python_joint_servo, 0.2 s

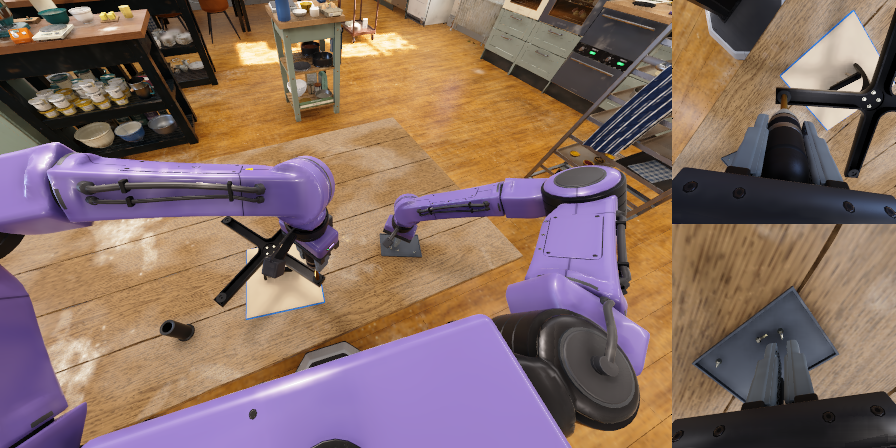R joints 97 57 42 102 -86 -57 107, 454 -333 33, 5 -4 -100, 69 72 1, 9. L joints 118 17 80 116 -39 -93 68, 326 -29 324, 1 0 -100, 82 57 0, 34. Torso joints 807. Base. Camera 119 -19 751, 54 -15 -83, -27 -96 0
right.servo_j([1.702, 1.004, 0.741, 1.781, -1.494, -0.990, 1.867])
right.gripper.move(0.009)
left.servo_j([2.059, 0.292, 1.403, 2.029, -0.674, -1.624, 1.178])
left.gripper.move(0.034)
torso.move(0.807)
base.move(0.000, 0.000, 0.000)

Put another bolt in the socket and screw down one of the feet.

right.servo_j([1.688, 0.996, 0.738, 1.770, -1.506, -0.973, 1.866])
right.gripper.move(0.010)
left.servo_j([2.050, 0.293, 1.400, 2.030, -0.681, -1.616, 1.175])
left.gripper.move(0.000)
